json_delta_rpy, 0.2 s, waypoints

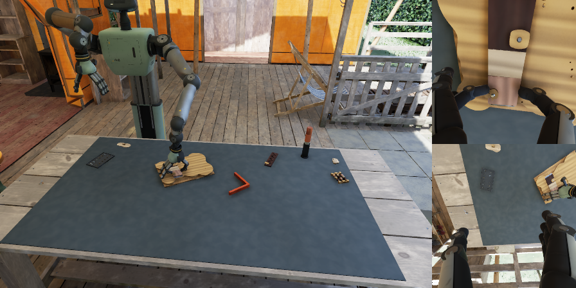R 573 -14 514, 0 0 -100, 0 100 0, 126, tips 0 -75 145, 23 74 147, 0 74 147, -23 74 147. L 563 377 28, 3 -7 -100, -50 87 -7, 46, tips 0 32 129, 23 -89 139, 0 -31 131, -23 -89 139. Base. Camera 1810 735 987, -85 -9 -52, -10 99 0

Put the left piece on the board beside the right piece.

{"right": {"position": {"x": -0.3, "y": 0.0, "z": 0.0}, "index": {"index_x": 0.0, "index_y": -0.1, "index_z": 0.0}, "middle": {"middle_x": 0.0, "middle_y": -0.1, "middle_z": 0.0}, "ring": {"ring_x": 0.0, "ring_y": -0.1, "ring_z": 0.0}}, "left": {"position": {"x": -0.1, "y": 1.0, "z": 3.2}, "rotation": {"roll": 0.0, "pitch": -0.1, "yaw": 0.0}, "grip": 0.38, "thumb": {"thumb_x": 0.0, "thumb_y": 1.0, "thumb_z": -0.2}, "index": {"index_x": 0.0, "index_y": 0.5, "index_z": 0.7}, "middle": {"middle_x": 0.0, "middle_y": -1.0, "middle_z": 0.0}, "ring": {"ring_x": 0.0, "ring_y": 0.3, "ring_z": 0.4}}, "base": {"forward": 0.0, "left": -0.1, "turn_left": 0.0}}
